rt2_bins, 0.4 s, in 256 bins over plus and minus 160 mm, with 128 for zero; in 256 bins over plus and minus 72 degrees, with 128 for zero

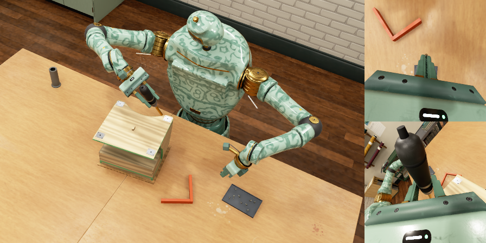R 548 -38 396, 14 89 -43, 84 -33 -43, 32. L 509 288 109, 5 -40 -92, -96 25 -16, 2. Camera 1436 442 1442, -61 -24 -75, -45 89 8

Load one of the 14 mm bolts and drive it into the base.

0 111 147 134 114 93 125 204 134 62 164 95 134 136 255
